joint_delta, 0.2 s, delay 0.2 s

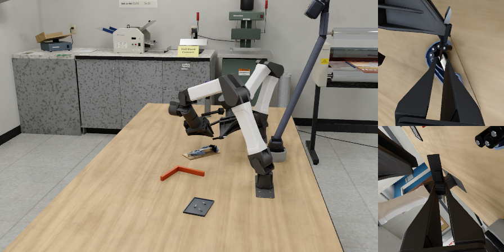R joints 41 -20 157 -14 44 -98, 248 -13 95, -4 92 -38, -29 -38 -88, 12. L joints 32 27 84 69 52 28, 292 12 110, -33 -51 -79, -4 85 -53, 14. Camera 153 1757 693, 13 -95 -30, -99 -14 0

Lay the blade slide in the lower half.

R500500500500500500489 L503476585401470541500
